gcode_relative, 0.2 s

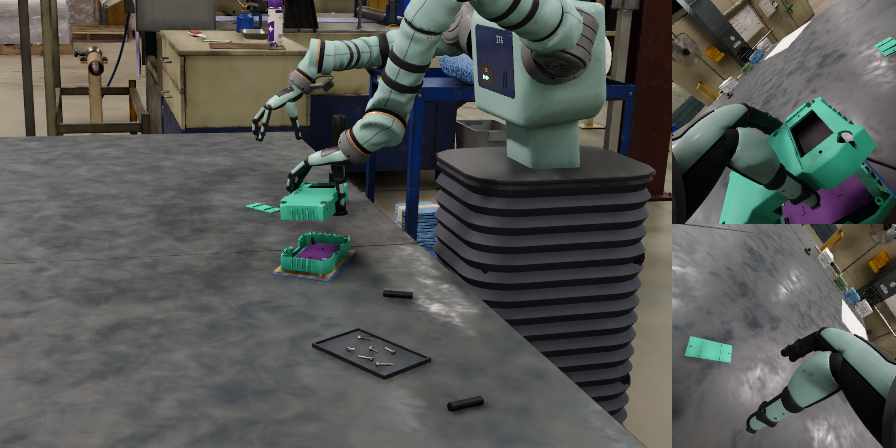R 488 -301 149, 0 0 -100, 100 0 0, 78, tips 13 -7 104, 18 82 106, 3 86 105. L 502 152 122, 9 -20 -98, -88 45 -18, 80, tips 12 7 104, 17 -87 105, 3 -85 106. Base. Camera 910 1851 566, -24 -93 -27, -97 25 3

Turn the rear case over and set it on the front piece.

T1 G91 G1 X0.3 Y0.0 Z-0.1 A0.0 B0.0 C0.0 S78.4
T2 G91 G1 X1.1 Y8.2 Z-18.8 A4.3 B-2.8 C-2.2 S64.5
T2 M100 (middle) 0.3 0.1 1.2
